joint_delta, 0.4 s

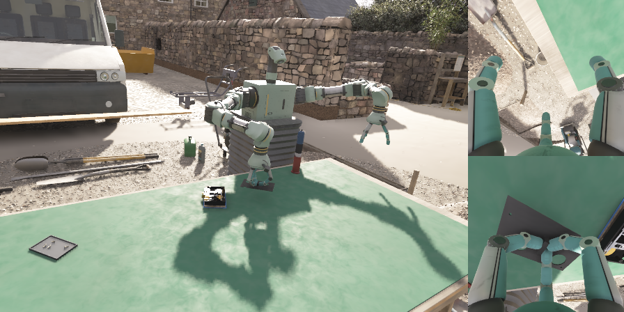R joints 86 55 -92 79 -123 102 -53, 546 -411 63, 0 0 -100, -70 -72 0, 6, tips 0 -14 132, 7 6 131, -8 6 131. L joints 111 48 -107 86 -111 109 -89, 540 329 199, -1 0 -100, 0 -100 0, 142, tips 0 82 147, 71 -41 147, -71 -41 147. Torso joints 282. Base. Camera 1528 -1145 650, -80 49 -35, 50 86 7

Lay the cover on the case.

R507498531315476547779494t500509494i500492497m500492497 L500500500500499500501500 B500500500
